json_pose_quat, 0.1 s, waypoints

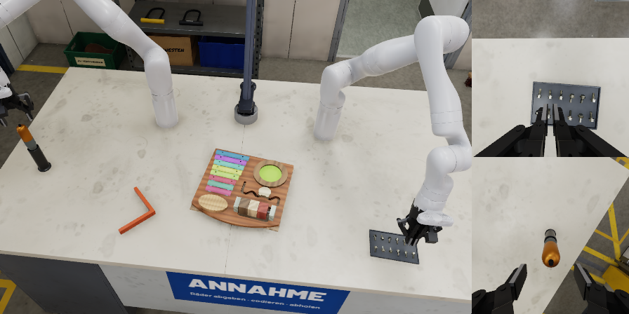R 359 -736 248, 0 0 -100, 45 -90 0, 70. L 568 561 77, 19 0 -98, 0 -100 0, 7. Camera 1191 87 1103, -65 -7 -75, -11 99 0
{"right": {"position": [0.359, -0.736, 0.248], "rotation": [0.002, 0.973, 0.229, -0.001], "gripper": 0.070}, "left": {"position": [0.568, 0.561, 0.077], "rotation": [0.001, -0.995, 0.002, -0.095], "gripper": 0.007}}

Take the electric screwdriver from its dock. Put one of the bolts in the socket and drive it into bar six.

{"right": {"position": [0.361, -0.736, 0.234], "gripper": 0.053}, "left": {"position": [0.576, 0.561, 0.068], "rotation": [0.001, -0.995, 0.004, -0.096], "gripper": 0.009}}
